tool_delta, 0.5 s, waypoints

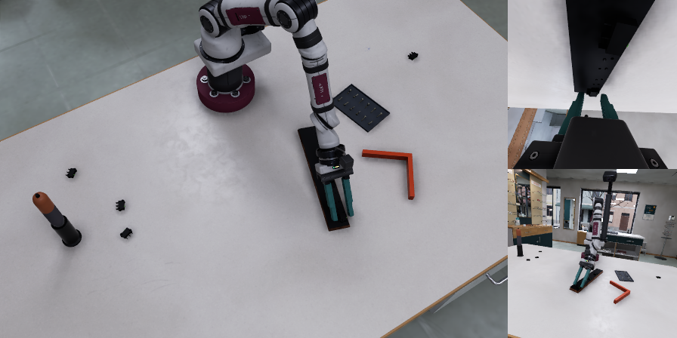R 207 1149 549, 21 70 -68, 96 0 29, 31. Camera 1184, -1 86 51, 100 1 0

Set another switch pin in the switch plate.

R515548443501502507500
